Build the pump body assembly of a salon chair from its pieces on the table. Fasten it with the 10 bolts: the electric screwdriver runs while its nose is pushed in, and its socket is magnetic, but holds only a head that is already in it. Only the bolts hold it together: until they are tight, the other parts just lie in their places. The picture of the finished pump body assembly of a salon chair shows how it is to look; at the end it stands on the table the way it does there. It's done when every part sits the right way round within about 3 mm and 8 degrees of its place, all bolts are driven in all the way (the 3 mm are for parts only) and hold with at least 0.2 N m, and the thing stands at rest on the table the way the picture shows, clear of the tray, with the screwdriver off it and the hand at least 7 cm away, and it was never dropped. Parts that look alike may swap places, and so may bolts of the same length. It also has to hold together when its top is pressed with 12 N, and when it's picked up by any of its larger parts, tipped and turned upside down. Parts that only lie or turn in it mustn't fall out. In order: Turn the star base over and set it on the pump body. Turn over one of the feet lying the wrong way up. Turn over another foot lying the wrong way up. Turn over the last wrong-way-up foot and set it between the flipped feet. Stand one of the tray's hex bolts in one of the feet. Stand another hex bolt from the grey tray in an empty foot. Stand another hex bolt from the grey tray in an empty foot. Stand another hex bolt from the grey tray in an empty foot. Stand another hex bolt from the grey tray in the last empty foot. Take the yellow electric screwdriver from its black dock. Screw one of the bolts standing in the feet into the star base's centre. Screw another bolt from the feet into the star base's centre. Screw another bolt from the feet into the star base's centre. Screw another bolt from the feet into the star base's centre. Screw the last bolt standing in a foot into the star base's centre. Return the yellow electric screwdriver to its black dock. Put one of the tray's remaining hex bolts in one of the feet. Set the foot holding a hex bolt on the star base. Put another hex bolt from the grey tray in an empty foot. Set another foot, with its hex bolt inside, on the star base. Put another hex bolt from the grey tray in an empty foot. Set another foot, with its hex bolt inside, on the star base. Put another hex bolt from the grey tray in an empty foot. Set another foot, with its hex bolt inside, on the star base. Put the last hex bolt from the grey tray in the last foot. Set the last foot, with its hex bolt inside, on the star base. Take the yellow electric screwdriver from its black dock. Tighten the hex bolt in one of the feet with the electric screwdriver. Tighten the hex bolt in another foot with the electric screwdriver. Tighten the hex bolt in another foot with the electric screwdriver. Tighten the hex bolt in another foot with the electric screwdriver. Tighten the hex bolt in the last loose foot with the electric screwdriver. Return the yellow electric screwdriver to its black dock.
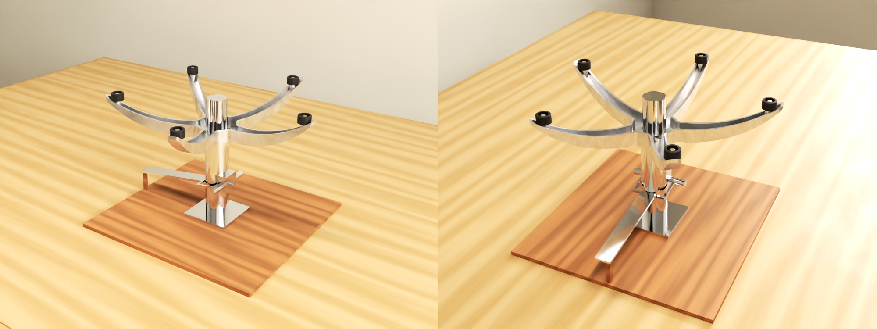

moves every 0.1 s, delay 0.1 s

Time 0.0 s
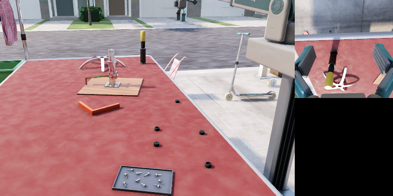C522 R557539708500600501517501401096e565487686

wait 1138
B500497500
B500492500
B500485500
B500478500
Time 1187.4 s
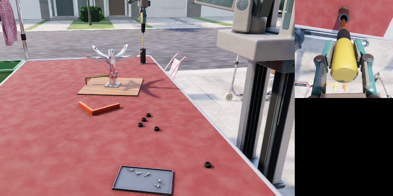C522 R493540716498600500464499593034e510488697

R500528500
R500534500
R500536500
R500537500
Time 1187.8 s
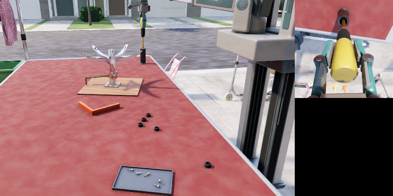C522 R492548716498600500464499593034e510494697

R501536500
R501534500
R501530500
R501525500
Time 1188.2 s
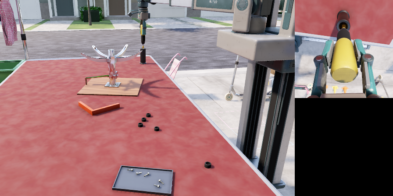C522 R493561716498600500464499593034e510507697

R500520499
R500515500
R500511500
R500507500
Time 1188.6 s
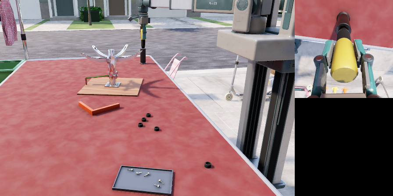C522 R493567716498600500464499593034e511511697

hold
hold
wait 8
R499499501500500499516
R499500500
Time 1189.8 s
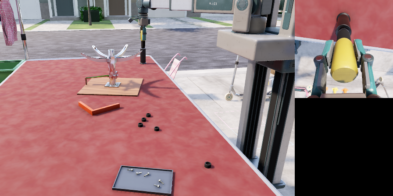C522 R493568716498600500464500593034e511513697

hold
hold
hold
R501498500
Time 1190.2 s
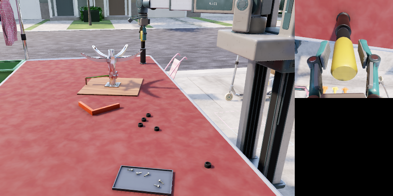C522 R492568716499600500464500593050e510513697

R501494500
R501484500
R500474500
R500464500
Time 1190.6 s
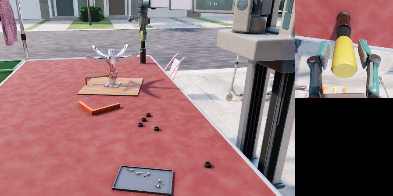C522 R492567716499600500464500593050e510511697

R500458500
R500459500
R499467500
R499478500
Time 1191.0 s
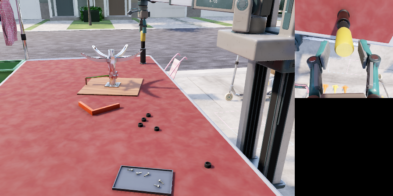C522 R493553716499600500464500593050e510498697

hold
hold
hold
hold
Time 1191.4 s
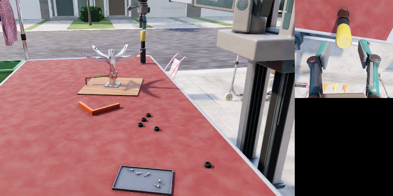C522 R492549716499600500464500593050e510496697

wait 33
R500499497500499500467
R501498487500498500500
R501498474501497500500
R501499459501495500500
R501500447501493499500
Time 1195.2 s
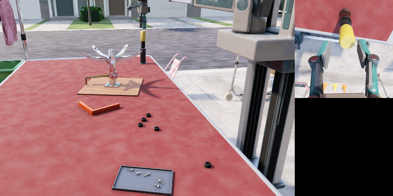C522 R492549713499600500462500593040e510496694

R501502438500490499500
R501504433500489499500
R501505431500487499500
R501505430501486498500
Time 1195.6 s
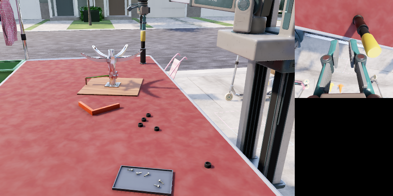C522 R493549692500600501453499588017e512496672

R501505431501485498500
R501505431500484498500
R501504432500483498500
R500503432500483498500
